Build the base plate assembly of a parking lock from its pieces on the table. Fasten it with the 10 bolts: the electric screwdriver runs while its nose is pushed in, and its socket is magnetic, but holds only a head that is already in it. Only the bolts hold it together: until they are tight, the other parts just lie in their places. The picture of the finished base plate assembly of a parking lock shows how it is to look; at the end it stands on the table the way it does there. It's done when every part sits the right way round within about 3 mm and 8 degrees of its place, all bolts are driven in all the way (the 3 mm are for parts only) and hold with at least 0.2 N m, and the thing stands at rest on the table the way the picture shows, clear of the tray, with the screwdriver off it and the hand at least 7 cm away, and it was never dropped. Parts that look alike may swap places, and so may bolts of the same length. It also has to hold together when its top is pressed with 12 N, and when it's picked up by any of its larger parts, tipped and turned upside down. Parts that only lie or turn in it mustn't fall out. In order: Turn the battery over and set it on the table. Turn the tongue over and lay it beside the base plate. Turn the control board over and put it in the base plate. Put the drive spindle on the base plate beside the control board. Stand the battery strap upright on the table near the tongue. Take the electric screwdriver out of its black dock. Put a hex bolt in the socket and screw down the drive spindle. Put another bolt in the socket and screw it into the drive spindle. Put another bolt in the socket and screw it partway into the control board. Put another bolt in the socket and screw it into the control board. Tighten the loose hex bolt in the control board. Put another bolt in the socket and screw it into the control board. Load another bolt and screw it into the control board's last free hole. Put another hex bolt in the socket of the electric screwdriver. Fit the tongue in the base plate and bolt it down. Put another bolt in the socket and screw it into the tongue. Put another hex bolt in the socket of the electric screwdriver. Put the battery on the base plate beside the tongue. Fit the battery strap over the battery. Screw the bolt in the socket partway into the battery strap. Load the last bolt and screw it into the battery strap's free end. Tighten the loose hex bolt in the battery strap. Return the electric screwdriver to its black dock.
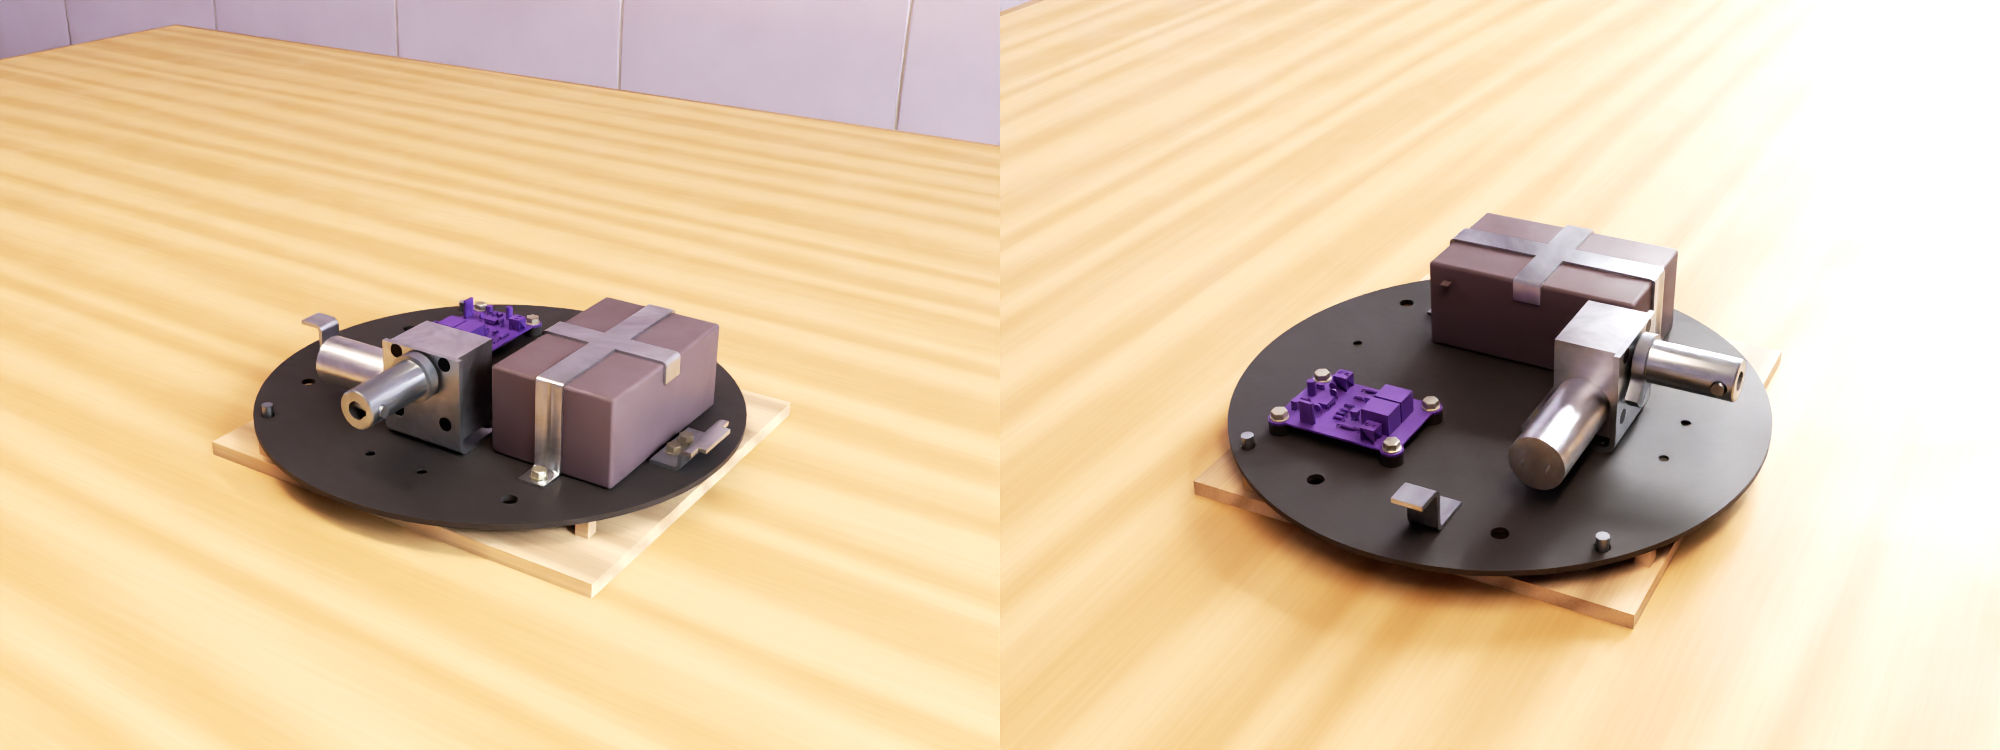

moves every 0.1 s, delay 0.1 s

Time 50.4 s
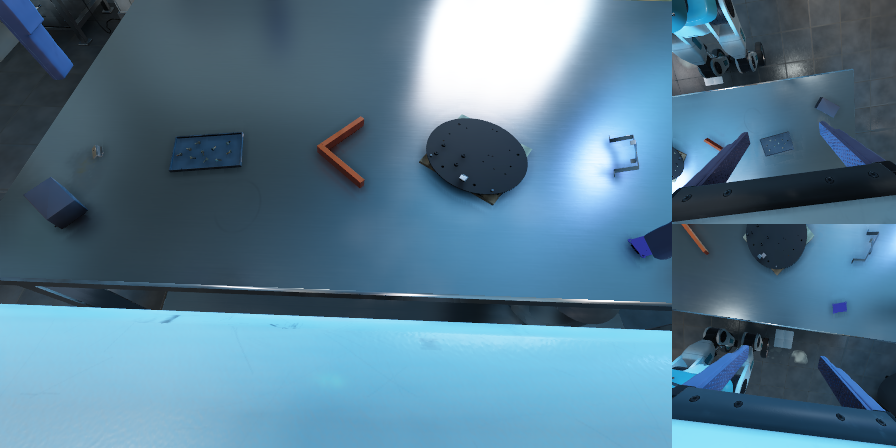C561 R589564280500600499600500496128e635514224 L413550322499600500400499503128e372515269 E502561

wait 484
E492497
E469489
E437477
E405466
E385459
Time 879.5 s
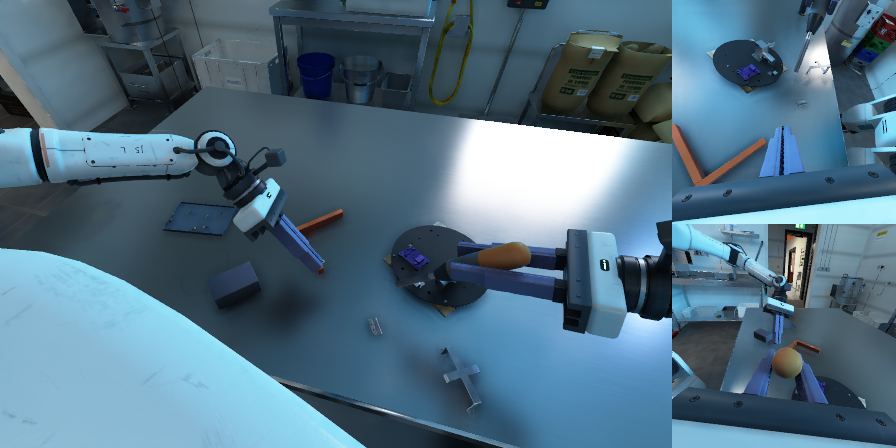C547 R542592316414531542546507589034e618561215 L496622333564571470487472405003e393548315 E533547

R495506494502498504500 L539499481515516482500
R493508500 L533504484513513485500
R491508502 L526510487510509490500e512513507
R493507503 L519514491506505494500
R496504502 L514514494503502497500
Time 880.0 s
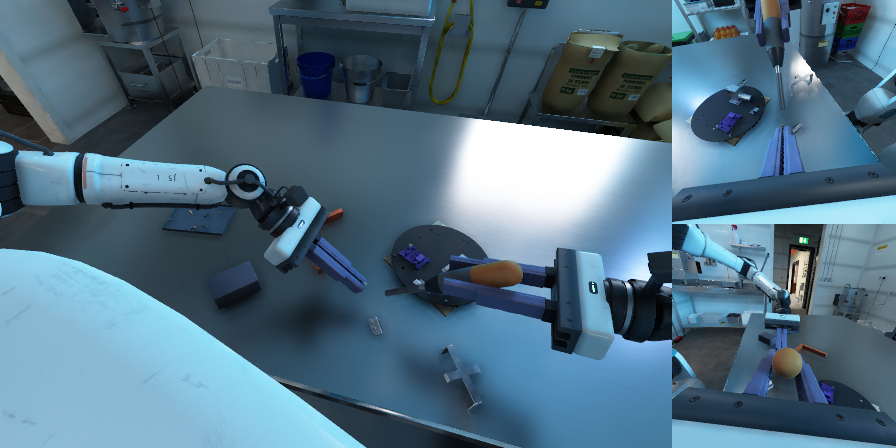C547 R538595314413527541544507590034e616564215 L513624325573562470463498407003e398553317 E533547

R498502501501500500500 L510512496
L506508497
L503504499
hold
hold
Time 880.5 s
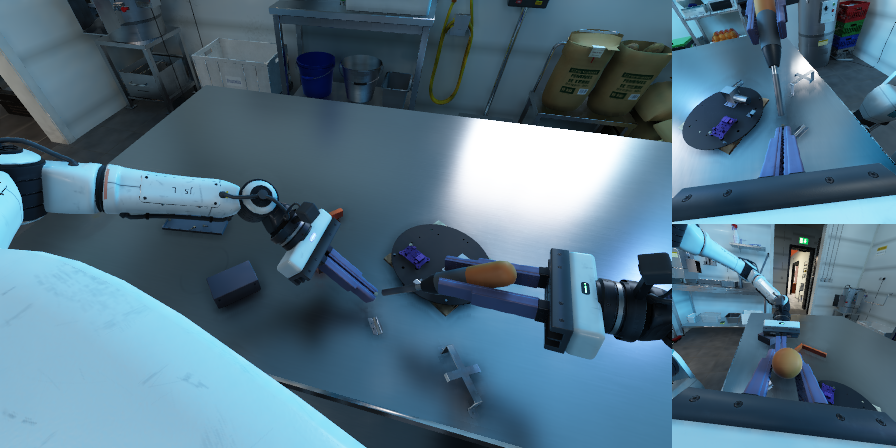C547 R538596315413527541544506590034e615566216 L517628323573561470462500408003e402557319 E533547

hold
hold
hold
hold
R500499500
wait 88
R499502500
R498505500
R497506501
R497507501
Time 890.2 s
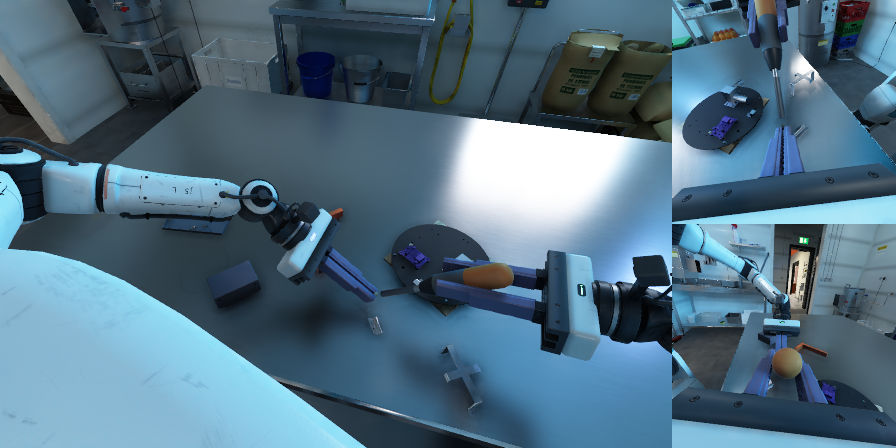C547 R537598315413527541544506590034e615566216 L517628324573561470462500408003e402557319 E533548

R497506501
R497505502
R497505502
R497506501
R497505501 L502498499500501499509
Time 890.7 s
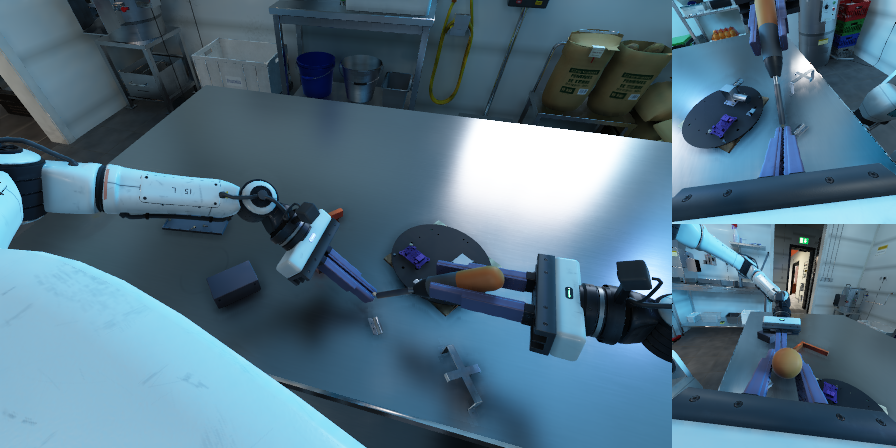C547 R536601316413526541544506590034e614568217 L516629324573562470462500407003e402557319 E533548

R497504502 L502497499
R497502501
hold
hold
hold
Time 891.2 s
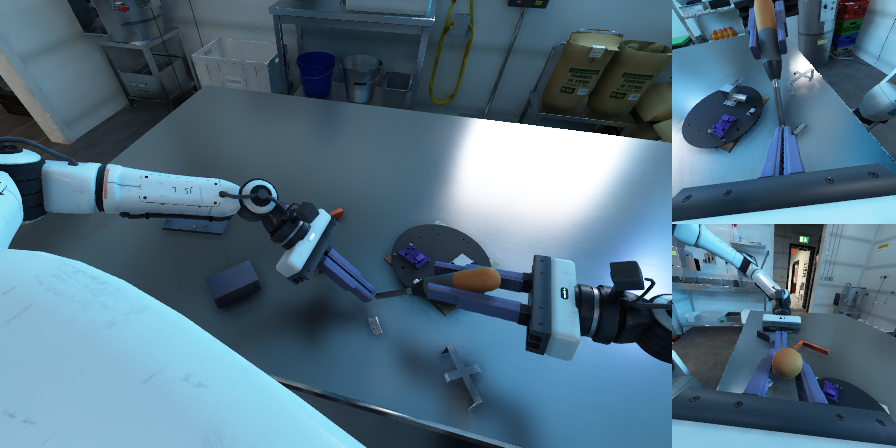C547 R535602317413527541544506590034e613569218 L516629324573562470461500408003e402557319 E533548

R500498499
R502496498
R503492498
R504489498
R503490498500500501500 L500500500
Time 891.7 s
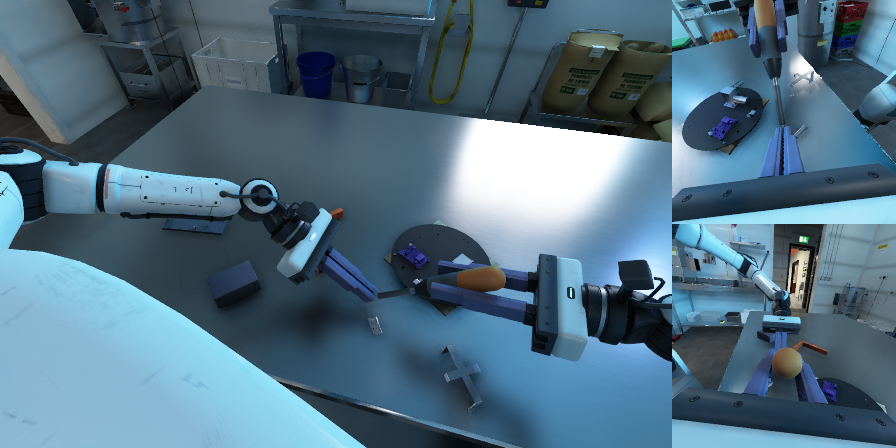C547 R536600316413527541544506590034e614568217 L517628323573561469461500408003e402557319 E533547

R503493499
hold
hold
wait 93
R499500500
R497502501
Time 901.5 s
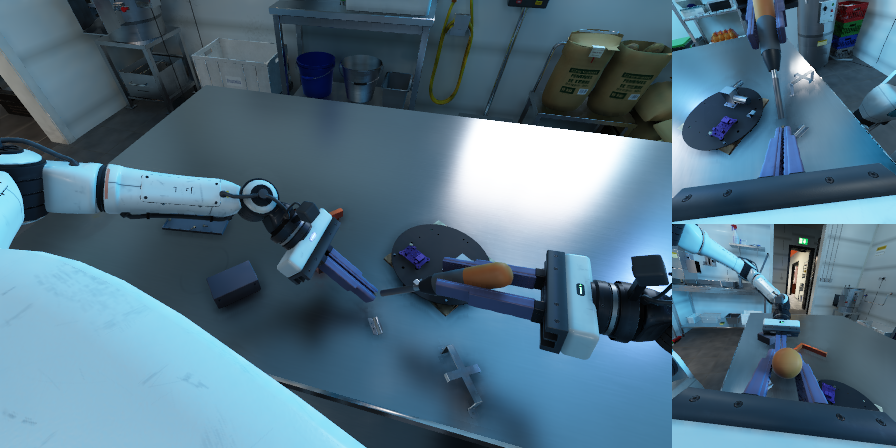C547 R537598316413526541544507590034e615566216 L517628324573561469461500408003e402557319 E533548

R495504502
R495504502 L500499500
R496505502
R495505503
R494505502
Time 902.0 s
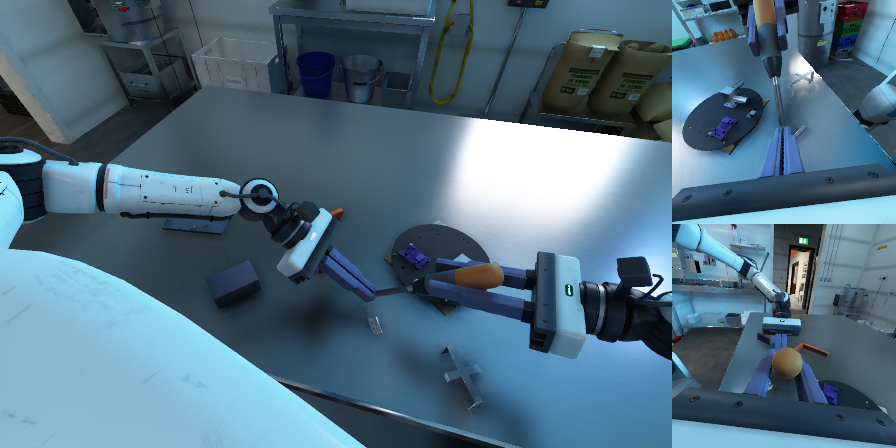C547 R535600316413526541544507590034e614568218 L517628324573561470461500408003e402557319 E533548

R494505502
R495505501
R496504501 L503497498499500499500
hold
L504497498500500498509
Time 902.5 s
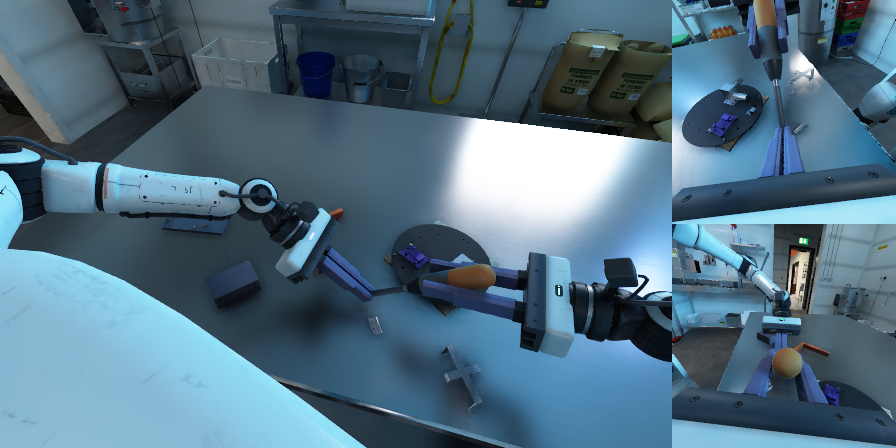C547 R533601317412526541544507590034e613569219 L516629324572562470462500408003e402557319 E533548

L504496498
R498502499 L504496498
R500500498 L503496498
R501499498
R501499498
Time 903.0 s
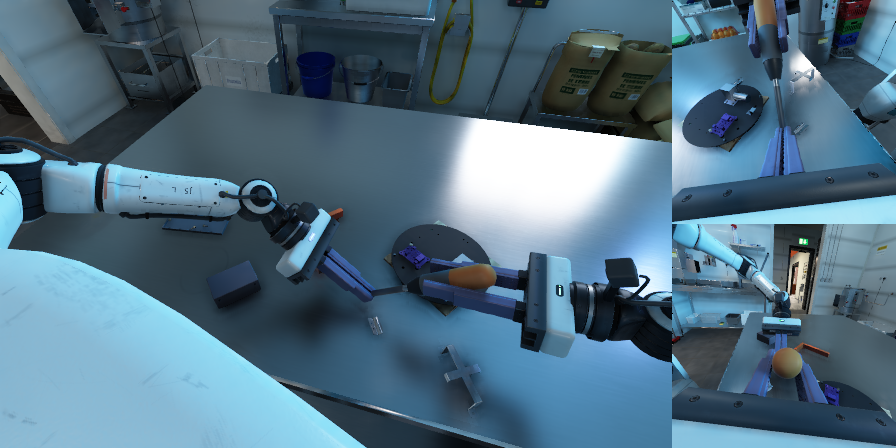C547 R534601317413526541544507590034e613569218 L516629324573562470462500408003e402557319 E533548

R501499499
L502498499
hold
hold
hold
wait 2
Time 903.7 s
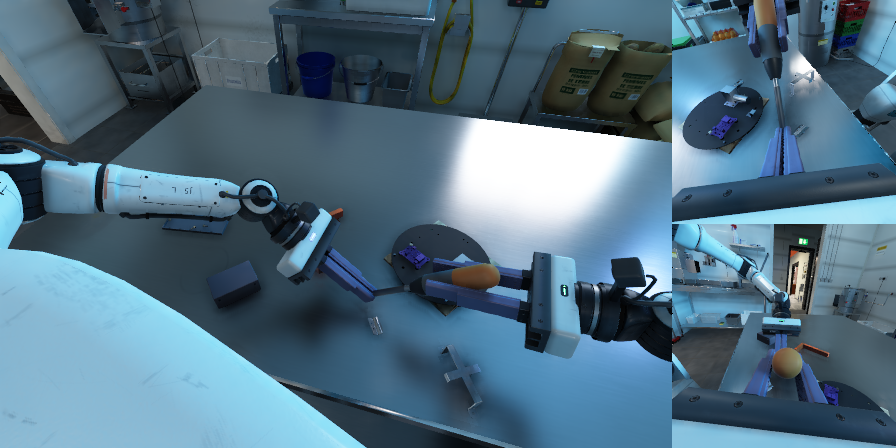C547 R534600317413526541544507590034e613568218 L517628324573561470462500408003e402557319 E533548

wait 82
L501499500499500500514
L501499500499500500507
L500499499500500499500
L500499499
hold
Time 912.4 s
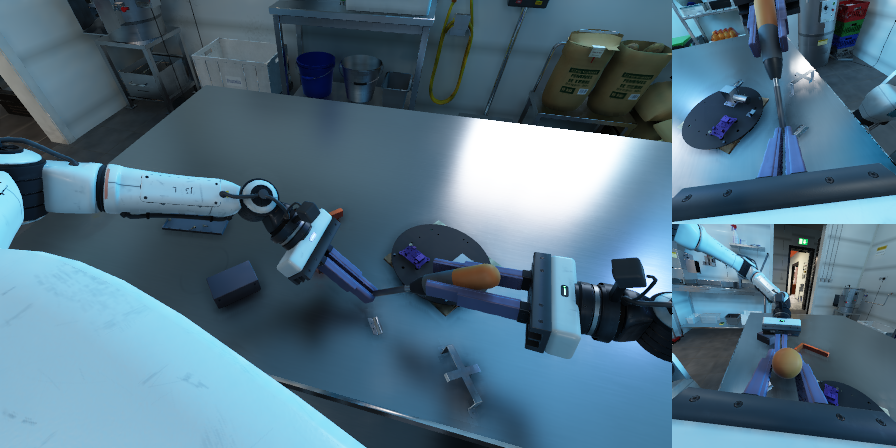C547 R534601317413526541544507590034e613568218 L517628323573561470462500408011e402557319 E533548

hold
hold
R502497499 L499501501
R505494498 L498500502500500500496
R509488497500500500500 L493498503500500501509
R512481497499500499500 L487496506
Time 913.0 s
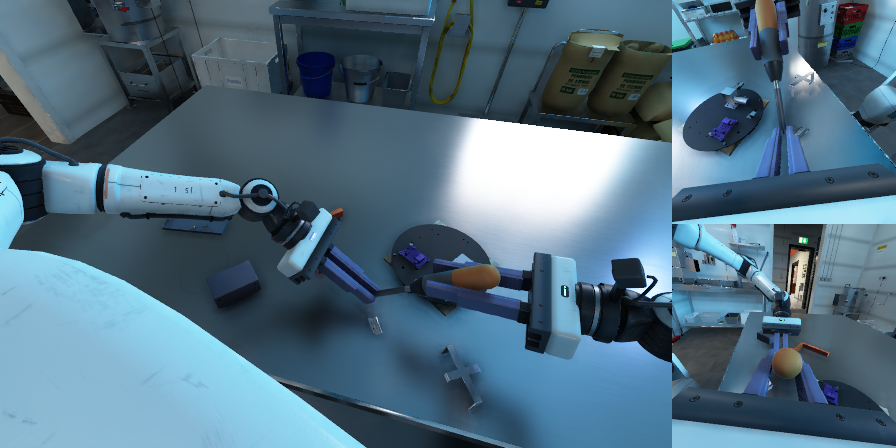C547 R535600316413526541544507589034e614567217 L517627323574560469461500408009e401557319 E533547

R510478504497500494500 L485492508499498502500
R505480514496500489500 L484489508497497503500
R500483526493500484500 L479490511493493506500
R497486534491500478500 L475492514489489509500
R497486538490500474500 L471495518486485512500
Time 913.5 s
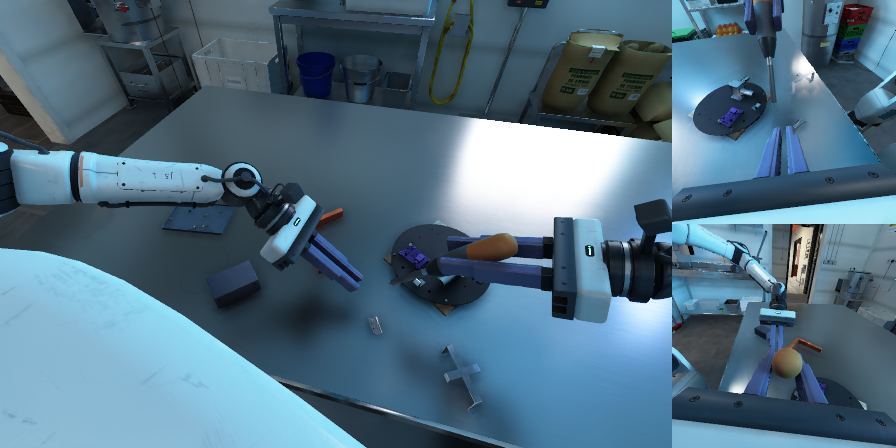C547 R538590322418543538545506589034e616553225 L508623328572563470468492406010e397552317 E533547

R499486540489500473500 L467499520483482514500
R500490537490501475500 L465501520483481515500
R499498532492501478500 L465502519483480515500
R499509523495501485500 L465500519484479515500
R499517514497500491500 L465499519485479515500
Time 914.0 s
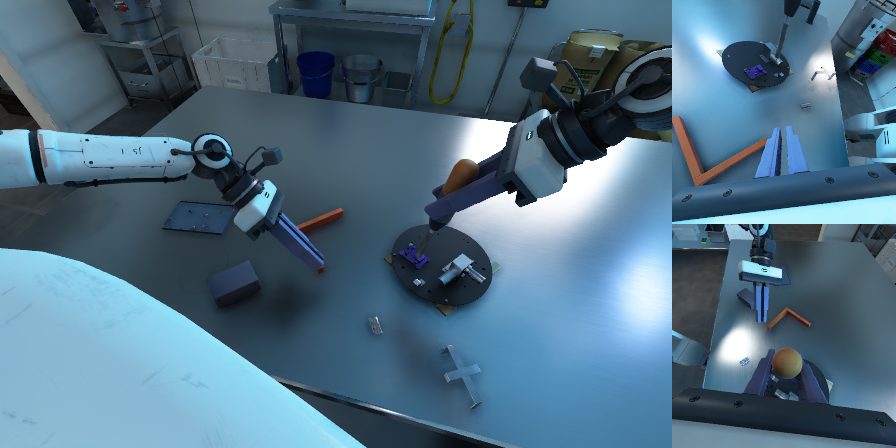C547 R537586343451584524546501589034e592525257 L488623340563573473512457411010e391545313 E533547

R500522507499500496500 L465499520486479515500
R500521503 L465499521486478514500
R500516501 L464501521486477514500
R500509500 L464502521487477514500
L465501521488477514500
